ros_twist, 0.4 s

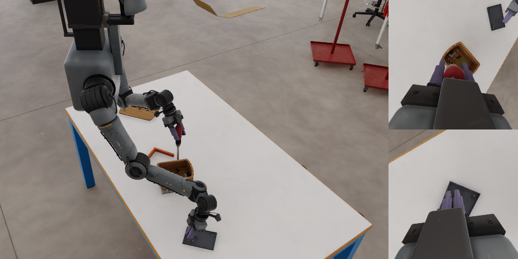R 410 -480 810, -34 -9 -94, -27 96 0, 8. L 377 -59 1050, 35 -30 -89, -67 -74 -1, 39. Base. Camera 326 -1477 2277, 7 76 -64, 100 -7 3

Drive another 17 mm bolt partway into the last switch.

right_twist: {linear: {x: 0.005, y: -0.018, z: -0.007}, angular: {x: 0.01, y: 0.02, z: -0.16}}
right_gripper: {position: 0.009}
left_twist: {linear: {x: 0.000, y: 0.000, z: 0.000}, angular: {x: 0.00, y: 0.00, z: 0.00}}
left_gripper: {position: 0.000}
cmd_vel: {linear: {x: 0.000, y: 0.000}, angular: {z: 0.000}}
